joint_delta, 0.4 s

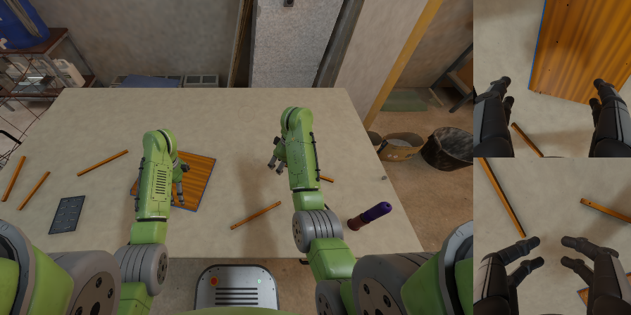R joints -2 -4 55 59 125 142 -11, 521 -177 882, 0 1 -100, -75 66 1, 31, tips 18 -26 141, 18 22 140, -18 22 140, -18 -22 140. L joints 3 -34 83 54 133 129 -50, 444 217 868, -1 0 -100, 100 0 -1, 126, tips 18 74 147, 18 -74 147, -18 -74 147, -18 74 147. Torso joints 724. Base. Head 0 56. Camera 104 0 1559, 56 0 -83, 0 -100 0

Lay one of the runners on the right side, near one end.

R597416496541561413318503t500503489i500502491m500502491r500498491 Li500500500m500500500r500500500
